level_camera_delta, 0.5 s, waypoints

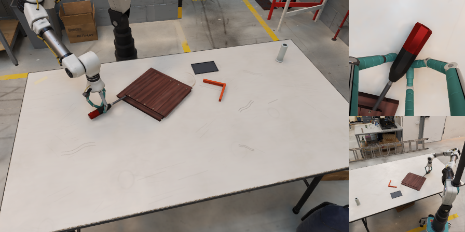R -363 1000 916, -1 100 -1, -66 0 75, 22, tips 0 -28 199, 4 11 195, -5 11 195. Base. Camera 1783, 1 76 66, 100 -1 0

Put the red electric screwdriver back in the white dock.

R498367500500500500485t500534488i480480488m521480488 B500500500
